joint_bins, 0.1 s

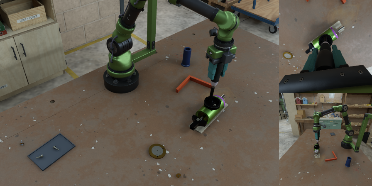R joints -8 21 17 88 -32 86 18, 407 157 210, 0 0 -100, 29 96 0, 38. Camera 884 -635 871, -58 49 -65, 65 76 0

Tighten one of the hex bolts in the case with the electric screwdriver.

128 128 128 128 128 128 128 76
